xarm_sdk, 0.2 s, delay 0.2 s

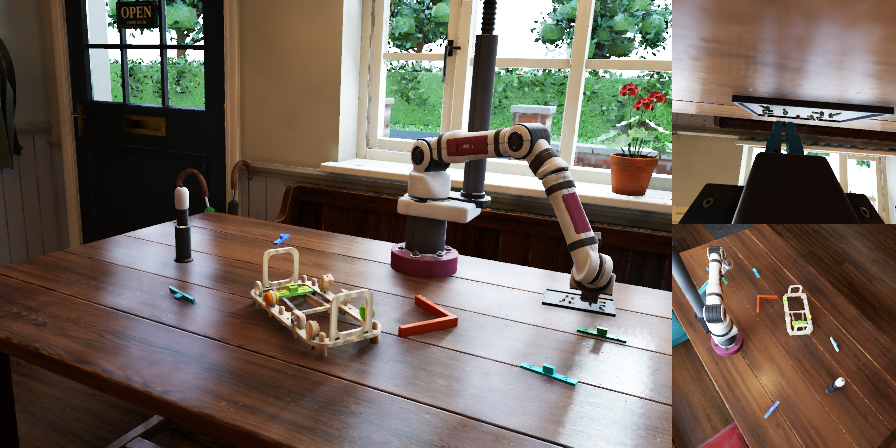R 29 403 28, -88 -3 -48, 4 -100 0, 6. Camera 1375 488 471, -85 -46 -24, -49 87 3
arm.set_servo_cartesian([28.7, 403.1, 27.5, -179.8, 61.5, 2.5])
arm.set_gripper_position(64)

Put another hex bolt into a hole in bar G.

arm.set_servo_cartesian([46.2, 394.7, 43.4, -184.0, 58.9, -3.0])
arm.set_gripper_position(1)
